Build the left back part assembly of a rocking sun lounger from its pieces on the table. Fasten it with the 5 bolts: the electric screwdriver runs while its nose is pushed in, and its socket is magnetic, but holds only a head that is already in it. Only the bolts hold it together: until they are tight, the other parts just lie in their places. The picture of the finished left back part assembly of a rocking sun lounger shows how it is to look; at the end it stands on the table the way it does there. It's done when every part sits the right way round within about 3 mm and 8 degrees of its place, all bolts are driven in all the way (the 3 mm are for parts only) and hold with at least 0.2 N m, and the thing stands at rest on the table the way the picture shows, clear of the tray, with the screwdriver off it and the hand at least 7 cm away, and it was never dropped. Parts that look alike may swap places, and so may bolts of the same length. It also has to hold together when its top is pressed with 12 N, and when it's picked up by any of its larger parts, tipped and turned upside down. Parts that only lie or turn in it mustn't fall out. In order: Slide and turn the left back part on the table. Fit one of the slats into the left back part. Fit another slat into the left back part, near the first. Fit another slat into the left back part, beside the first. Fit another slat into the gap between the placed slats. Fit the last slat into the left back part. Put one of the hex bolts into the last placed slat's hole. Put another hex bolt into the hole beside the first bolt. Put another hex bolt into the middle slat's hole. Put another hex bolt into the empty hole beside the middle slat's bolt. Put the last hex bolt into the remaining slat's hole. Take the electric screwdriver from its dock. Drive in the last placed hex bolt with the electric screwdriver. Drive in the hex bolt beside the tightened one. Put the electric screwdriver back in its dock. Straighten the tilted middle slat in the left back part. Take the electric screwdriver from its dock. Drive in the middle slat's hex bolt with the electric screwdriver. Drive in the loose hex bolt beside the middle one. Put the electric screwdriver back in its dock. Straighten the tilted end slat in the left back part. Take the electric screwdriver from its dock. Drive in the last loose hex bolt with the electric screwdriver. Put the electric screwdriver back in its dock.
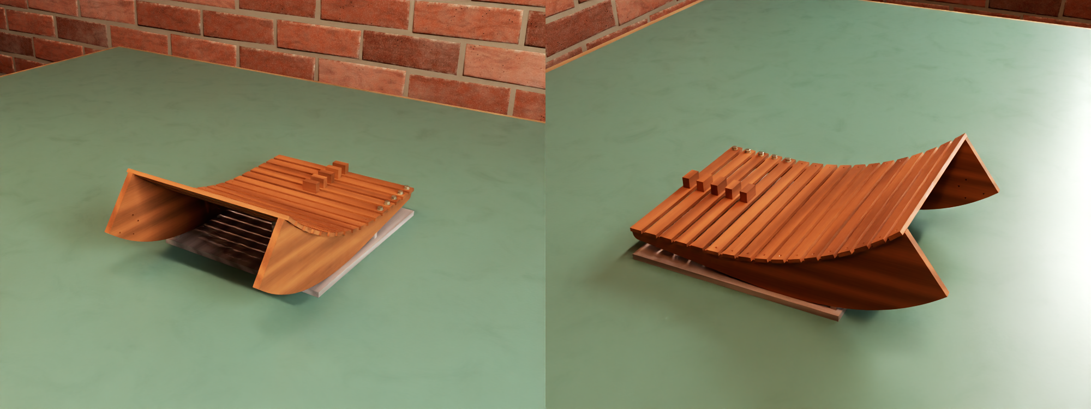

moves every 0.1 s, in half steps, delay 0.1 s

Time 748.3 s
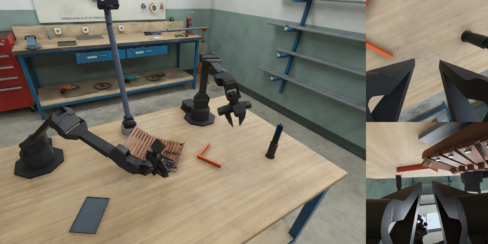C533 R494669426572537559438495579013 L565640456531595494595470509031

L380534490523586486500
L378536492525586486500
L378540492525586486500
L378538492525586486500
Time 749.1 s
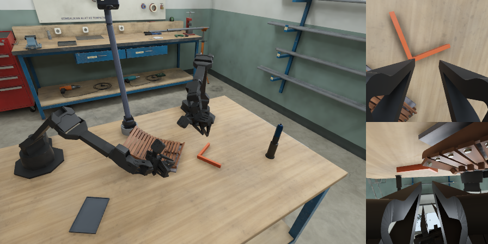C533 R494669426572537559438495579013 L528653453536593491555471421031

L367526485525582486500
L369528485525582486500
L377528486523576488500
L395530487521564490500
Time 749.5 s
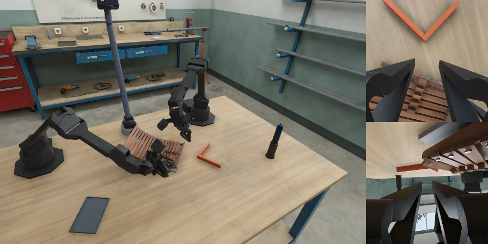C533 R494669426572537559438495579013 L506661452539591490506486401031

L431536490513542493500
L464538493506522497500
L489526493500510498500
hold
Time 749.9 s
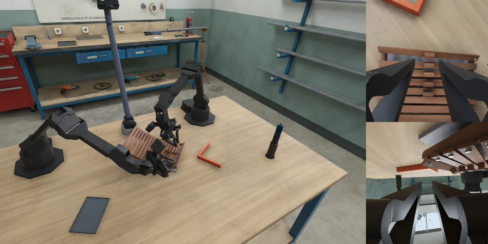C533 R494669426572537559438495579013 L495668451541591489483496401031

hold
hold
hold
hold
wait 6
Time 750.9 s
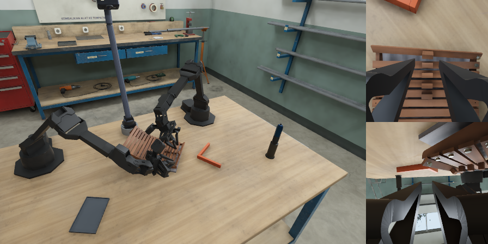C533 R494669426572537559438495579013 L495670451541591489482496402031

hold
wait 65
L498490496498502502503
L502498494
L509508493498502500497
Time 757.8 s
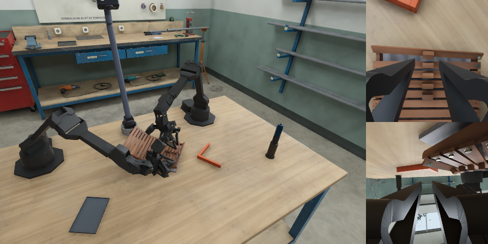C533 R494669426572537559438495579013 L495670451541590489482496402031

L515518491
L519524490500500500500
L519522490
L517518491
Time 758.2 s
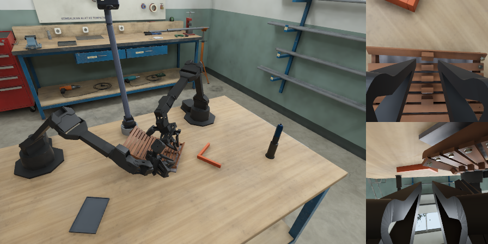C533 R494669426572537559438495579013 L496673450541590489481496402028

L513514493
L513512493
L510508495
L508504495498498500500
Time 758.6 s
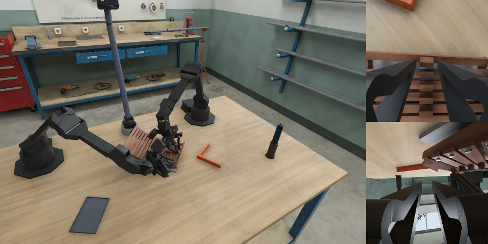C533 R494669426572537559438495579013 L498677450541591489481497402028

hold
hold
hold
hold
